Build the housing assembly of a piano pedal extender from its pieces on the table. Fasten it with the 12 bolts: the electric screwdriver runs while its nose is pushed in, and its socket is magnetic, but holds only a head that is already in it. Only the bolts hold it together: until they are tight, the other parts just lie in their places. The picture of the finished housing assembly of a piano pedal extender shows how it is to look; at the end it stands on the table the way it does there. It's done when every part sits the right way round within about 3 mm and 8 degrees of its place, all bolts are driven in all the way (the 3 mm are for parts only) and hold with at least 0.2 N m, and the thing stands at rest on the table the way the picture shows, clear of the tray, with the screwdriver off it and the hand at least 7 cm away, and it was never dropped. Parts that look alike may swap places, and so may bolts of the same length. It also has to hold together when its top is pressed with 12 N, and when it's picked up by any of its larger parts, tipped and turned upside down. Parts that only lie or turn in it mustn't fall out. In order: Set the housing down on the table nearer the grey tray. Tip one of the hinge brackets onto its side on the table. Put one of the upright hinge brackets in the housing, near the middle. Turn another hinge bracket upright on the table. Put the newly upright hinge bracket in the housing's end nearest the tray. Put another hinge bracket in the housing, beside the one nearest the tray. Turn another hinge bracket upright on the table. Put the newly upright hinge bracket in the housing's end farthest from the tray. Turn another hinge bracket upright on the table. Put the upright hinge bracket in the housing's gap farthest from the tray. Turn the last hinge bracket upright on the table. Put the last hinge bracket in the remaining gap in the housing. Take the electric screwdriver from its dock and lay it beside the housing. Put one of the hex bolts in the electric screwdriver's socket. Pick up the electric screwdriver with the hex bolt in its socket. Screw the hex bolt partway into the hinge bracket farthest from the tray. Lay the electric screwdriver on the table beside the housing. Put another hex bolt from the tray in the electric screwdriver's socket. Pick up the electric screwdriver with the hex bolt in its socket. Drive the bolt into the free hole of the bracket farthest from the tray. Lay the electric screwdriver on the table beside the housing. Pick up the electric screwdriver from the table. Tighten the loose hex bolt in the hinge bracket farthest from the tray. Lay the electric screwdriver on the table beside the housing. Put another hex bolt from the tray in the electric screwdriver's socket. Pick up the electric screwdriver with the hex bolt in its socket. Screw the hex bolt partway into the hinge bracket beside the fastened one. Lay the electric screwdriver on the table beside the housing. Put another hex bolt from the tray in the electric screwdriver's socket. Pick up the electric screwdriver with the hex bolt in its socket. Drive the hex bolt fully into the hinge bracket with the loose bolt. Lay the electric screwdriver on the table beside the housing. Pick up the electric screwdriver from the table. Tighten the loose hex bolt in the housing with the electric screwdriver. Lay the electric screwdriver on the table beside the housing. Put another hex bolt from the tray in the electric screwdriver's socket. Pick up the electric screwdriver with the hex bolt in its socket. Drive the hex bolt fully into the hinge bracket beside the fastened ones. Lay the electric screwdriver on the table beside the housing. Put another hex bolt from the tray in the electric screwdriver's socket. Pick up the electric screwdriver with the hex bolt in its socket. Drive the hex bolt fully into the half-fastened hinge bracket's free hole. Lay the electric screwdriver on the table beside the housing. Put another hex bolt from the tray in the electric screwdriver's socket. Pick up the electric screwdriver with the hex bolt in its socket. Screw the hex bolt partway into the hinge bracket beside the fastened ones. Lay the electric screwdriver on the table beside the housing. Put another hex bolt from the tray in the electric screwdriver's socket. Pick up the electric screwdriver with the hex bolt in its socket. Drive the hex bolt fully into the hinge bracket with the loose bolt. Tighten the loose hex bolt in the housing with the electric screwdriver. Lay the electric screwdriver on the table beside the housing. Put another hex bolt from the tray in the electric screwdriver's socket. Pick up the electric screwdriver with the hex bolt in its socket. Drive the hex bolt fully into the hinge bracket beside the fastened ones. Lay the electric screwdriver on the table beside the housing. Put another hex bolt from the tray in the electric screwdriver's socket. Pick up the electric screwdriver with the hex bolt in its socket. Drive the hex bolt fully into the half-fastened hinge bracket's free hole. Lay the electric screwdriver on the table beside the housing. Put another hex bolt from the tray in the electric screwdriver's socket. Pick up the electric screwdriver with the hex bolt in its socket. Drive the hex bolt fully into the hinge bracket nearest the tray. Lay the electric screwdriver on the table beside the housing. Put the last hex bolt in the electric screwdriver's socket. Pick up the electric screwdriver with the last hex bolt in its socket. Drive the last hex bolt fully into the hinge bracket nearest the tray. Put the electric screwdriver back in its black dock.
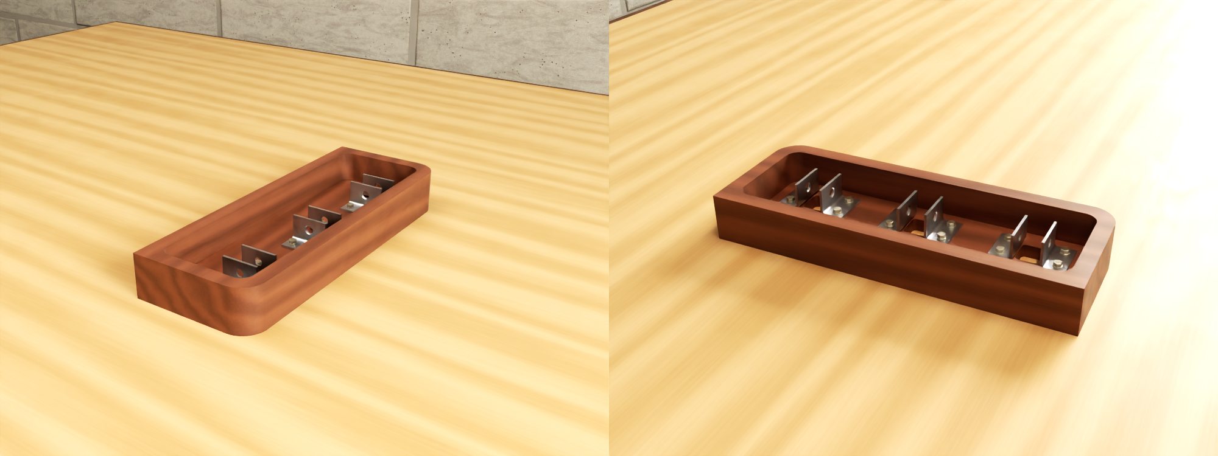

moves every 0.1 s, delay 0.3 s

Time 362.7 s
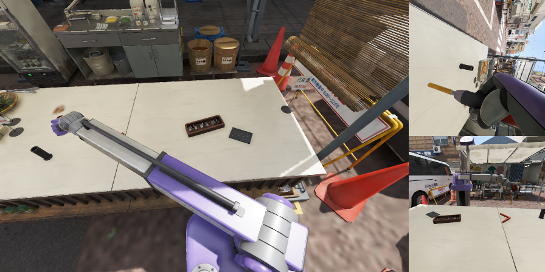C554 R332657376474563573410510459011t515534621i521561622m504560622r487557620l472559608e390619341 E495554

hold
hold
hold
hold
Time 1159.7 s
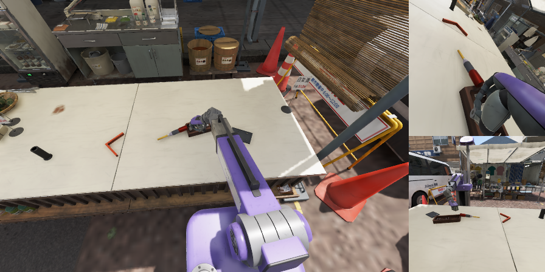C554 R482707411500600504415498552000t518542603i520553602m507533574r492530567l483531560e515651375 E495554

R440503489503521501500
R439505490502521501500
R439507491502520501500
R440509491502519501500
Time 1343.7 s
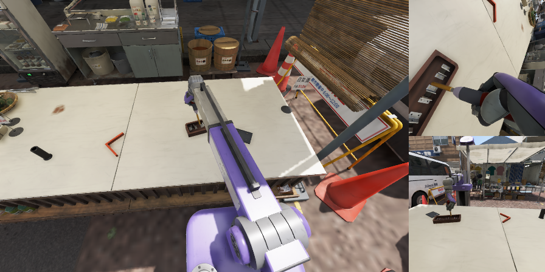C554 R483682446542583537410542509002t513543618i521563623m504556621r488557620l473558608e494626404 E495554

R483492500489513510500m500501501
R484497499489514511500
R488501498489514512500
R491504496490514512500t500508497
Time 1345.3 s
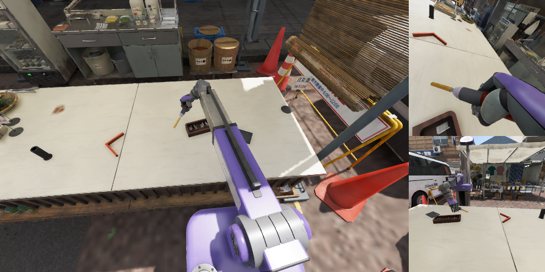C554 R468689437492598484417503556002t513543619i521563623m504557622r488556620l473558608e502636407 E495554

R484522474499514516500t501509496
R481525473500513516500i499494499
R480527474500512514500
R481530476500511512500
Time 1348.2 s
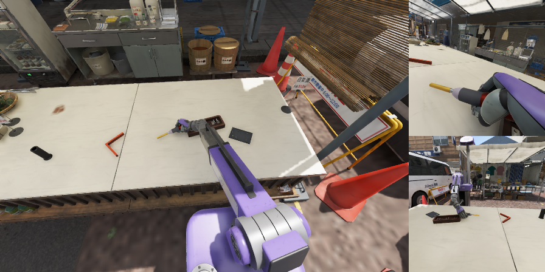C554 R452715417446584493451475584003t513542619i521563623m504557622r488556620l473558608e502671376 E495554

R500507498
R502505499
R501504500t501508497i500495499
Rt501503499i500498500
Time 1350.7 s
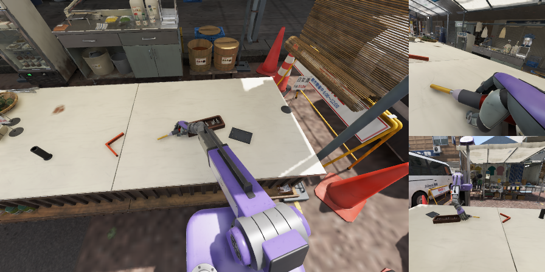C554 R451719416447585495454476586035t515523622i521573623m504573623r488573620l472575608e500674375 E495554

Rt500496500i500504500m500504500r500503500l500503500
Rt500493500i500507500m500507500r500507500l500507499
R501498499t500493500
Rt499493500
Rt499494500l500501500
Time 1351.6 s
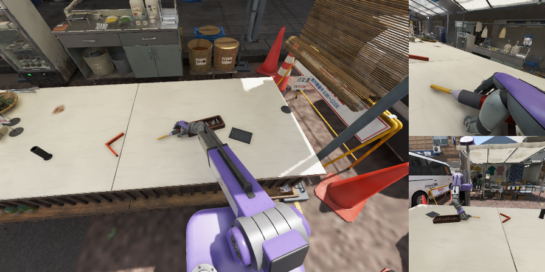C554 R451719416447585495454476586054t515513622i521582623m504582623r488583620l472584606e500674375 E495554

R502491497
R503484495
R503476494t500502500
R503470494
R502467495
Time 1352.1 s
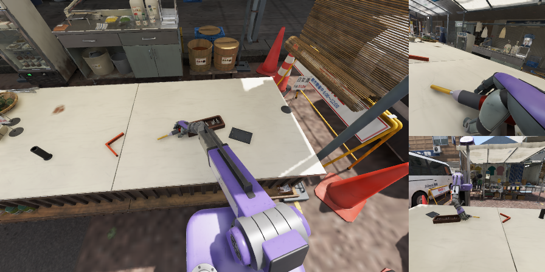C554 R451717416447585495454476586056t515511622i521582623m504582623r488583620l472584606e500673374 E495554

R502473498
R501485499500500500500
hold
hold
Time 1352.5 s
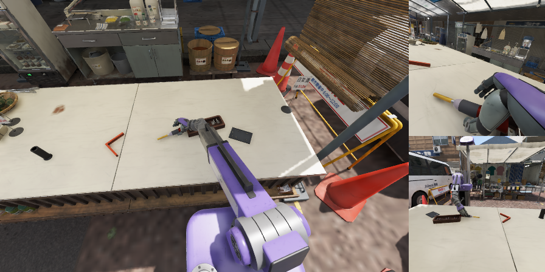C554 R452707414447585495454476586055t515512622i521582623m504582623r488583620l472584606e501664372 E495554

hold
hold
hold
hold
hold
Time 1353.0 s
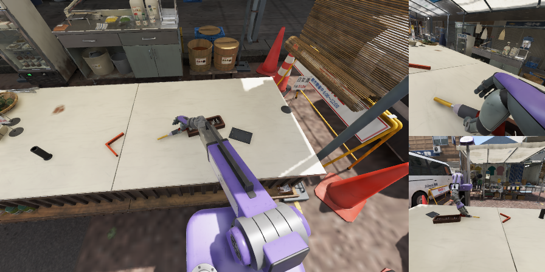C554 R452704414447585495454477586054t515512622i521582623m504582623r488583620l472584606e501661372 E495554

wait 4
Ri500501500
Rt500496500i499506499m500491498r500496499l500499500
Rt500488501i497514498m500476490r500480494l501488501
Rt500481500i495518496m501463476r501460480l505468495
Rt500481499i495516496m502465469r503456464l508455478
Rm502478474r502469465l507462469
Ri499504499r501487481l504480474
Rm501496494l503494485
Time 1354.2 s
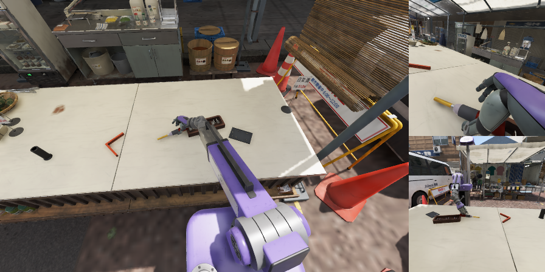C554 R452704414447585495454477586059t515502623i518594621m504559614r489563614l474571607e501661372 E495554

Rr501499497l502498494
Rm500499499r501499495
Rl502499497
R503498499500501500500t500503500i500498500l501500497
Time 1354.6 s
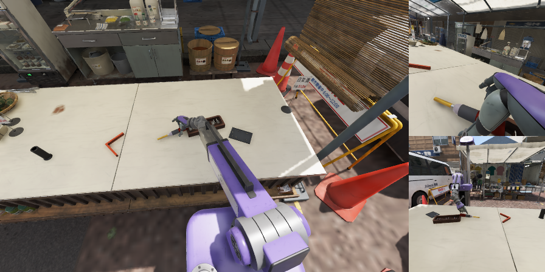C554 R452704414447585495454477586065t515490622i515603619m506537588r490532583l480534577e501661372 E495554

R512497499500504499500t500506500i500495501
R523495498500507497500t500509500i500493502
R536493497499512495500t500510500i499491503
R545492495498518494500t500510498i499491501
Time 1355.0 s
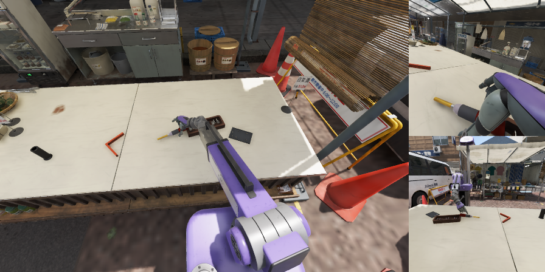C554 R452704414447585495454477586064t515490622i516603619m506536587r491532578l481532572e501661371 E495554

R553492495496523492500t500511492i500489494
R556494495495527491500t500511488i500489488
R558496495494530490500t501509488i502489485
R558498495493533490500t501509491i501490489
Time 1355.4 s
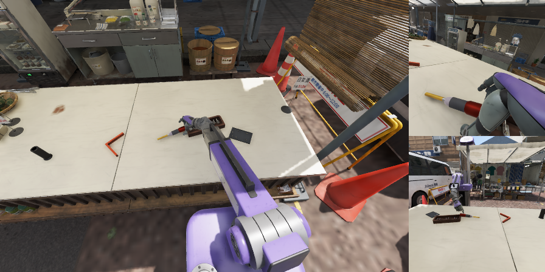C554 R464702413452588501466480592048t515502622i515593621m506536587r492531578l481532571e507657365 E495554

R558500494491535490500t502509493i502490494
R558502495490535491500t501510495i501490498
R557502496489536491500t501511497i501491499
R557503497488537492500t500511499i501490499
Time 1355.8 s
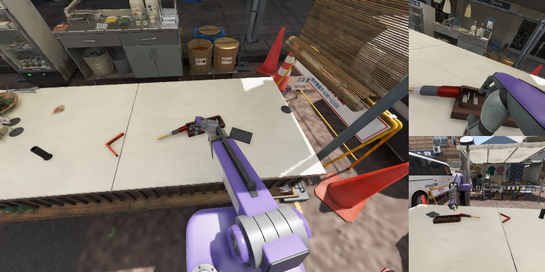C554 R486702412464593509501491600028t516515609i516579607m506536587r492531578l481532571e513651356 E495554

R556504497488536494500t500510500i501490499
R558506497487536496500i501495500
R559509499487534497500t501505500i501496500
R559511500487533499500t500496499i500497499m500500499l501500499
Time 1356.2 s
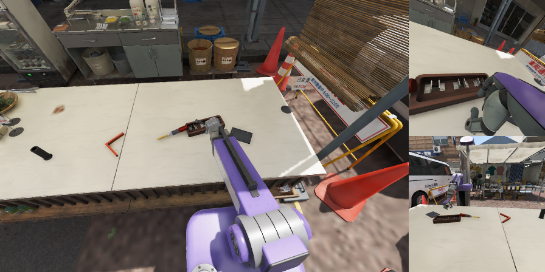C554 R507703410478597509545502589010t517527604i518567605m506536587r492531578l481532571e515647355 E495554

R557515499488530500500t501502497i502490495m500499496r500499497l502500497
R553519497490527501500t501510493i503485490m500498496r500499496l502499496
R543524497492522501500t502514493i503487491m500498496r500499496l502499496
R533527498493517501500t499500501i498507504m500501503r500500502l500501502
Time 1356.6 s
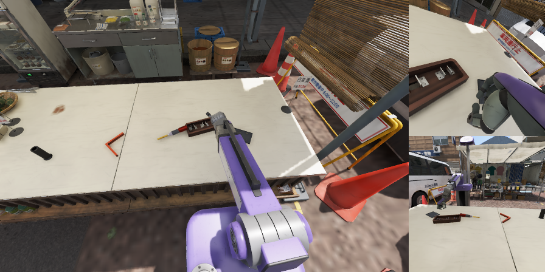C554 R529706409483598501579513560000t518534604i519561605m506536587r492531578l481532571e522647365 E495554

R520526499495511500500m500501503l500501502
R511522499497507500500
R504513499t500498503m500501501l500500502
Rm500501501
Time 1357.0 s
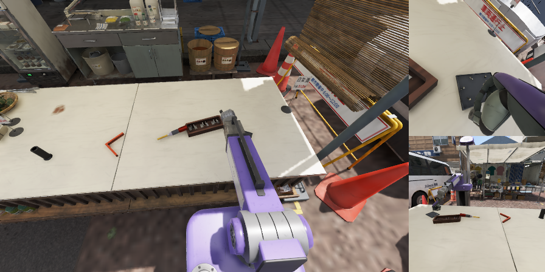C554 R546715408480598495593521532000t518540600i521551599m506534583r492530575l482531567e532653373 E495554

hold
hold
hold
hold
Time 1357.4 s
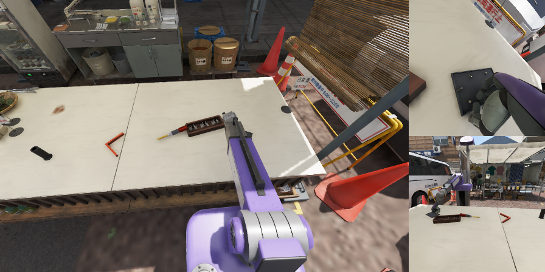C554 R548721408479598494594521525000t517536604i519560604m506536586r492531578l482532570e534658376 E495554

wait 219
R500500502
R498502505
R496503508
R496504509
R497504506
R499506503
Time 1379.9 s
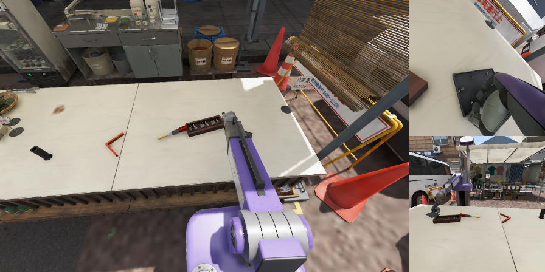C554 R548721409480598494594521525000t518536604i519560604m506536587r492531578l482532570e534658377 E495554

R500506500
R500505500
R500503499
R500502499500499501500
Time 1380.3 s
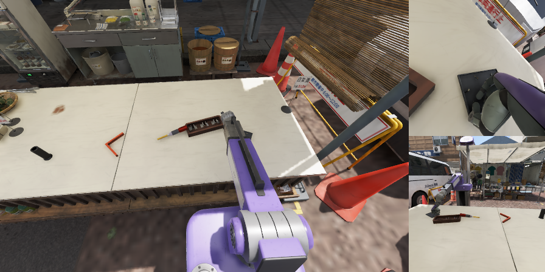C554 R547724411480598494594521525000t518536604i519560604m506536587r492531578l482532570e533660379 E495554

Ri500502501
Ri499502502
Ri499503502
Ri499503503
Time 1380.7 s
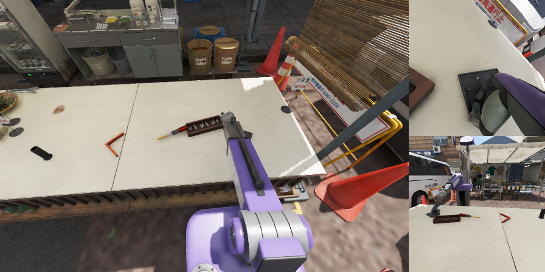C554 R547724411479598494594521526000t518536604i519558603m506536587r492531578l482532570e533661380 E495554

hold
hold
Ri499504503
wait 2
Ri499505504
R500502500500500498500t500501499i500501502
R499502499502500493500t500504498i500498500m500499498r500500498l501500499
R499502499503500489500t501506497i501496498m500498496r500499496l502499496
R498502499504500488500t501507497i501495498m500498496
R499502500503500490500t500504499i500497499m500498496r500499496l502499496
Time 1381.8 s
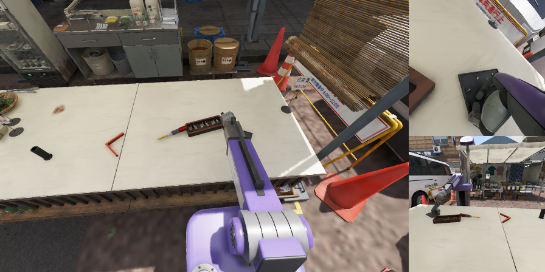C554 R547724411481598494594520526000t518536604i519558603m506536587r492531578l482532570e533661379 E495554

R499501500502500494500t500504499i500497499m500498496r500499496l502499496
Rt500502500i500499500m500498496r500499496l501499496
R501501499t500503499i500498499m500499496r500499496l501500497
Rt500504499i500497499m500499496r500499496l500500498
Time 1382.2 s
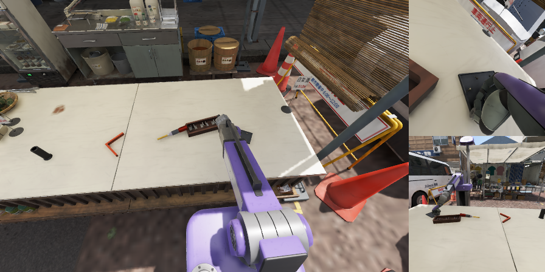C554 R547725411495600498596505527000t518542602i520554602m507534582r492530574l483531566e527664377 E495554

Rt501504498i501496498m500499496r500499496l500500498
Rm500499496r500499496l500500498
Rm500499496r500499496l501500498
Rr500500496l501501498
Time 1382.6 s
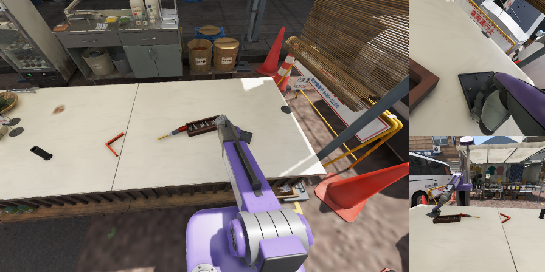C554 R547725411496600499596504527000t518543602i520554602m507533577r492529570l484530561e526665377 E495554

Rm500500497
Rt500504498l500501499
R501498500t500503499i500497499m500501498r500500497
R501494499i500498499m500501498l500500499
R500490497r499501498
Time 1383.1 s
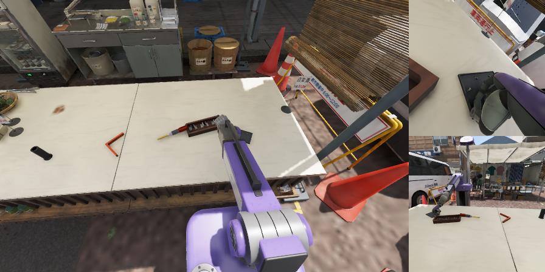C554 R547725411496600499596504527000t518543602i520554602m507532572r492528566l484531558e526665377 E495554

R500488493m500501500l500500501
R500489491m500500502
R500492490t500502499l501500502
R500495492m500500502r500501500l501500503
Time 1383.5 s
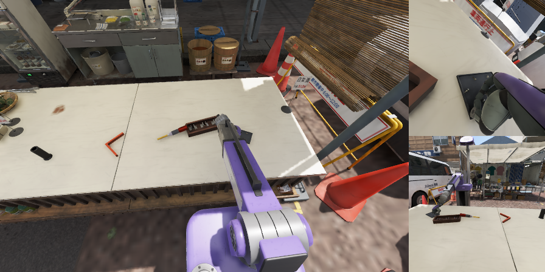C554 R547723411496600499596504527000t518543603i520554602m507533570r492528564l483531556e526663377 E495554

Rm500500502
hold
Rm500500502
Rr500500499
